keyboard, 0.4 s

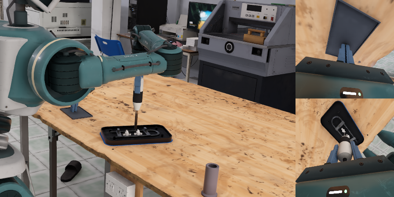R -10 394 1467, 0 100 1, -15 1 -99, 37. L -300 576 1721, -12 98 13, -73 0 -68, 2. Base. Camera 592, 2 28 96, 100 -6 0

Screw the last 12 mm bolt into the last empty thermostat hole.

R> f6 w1 x37
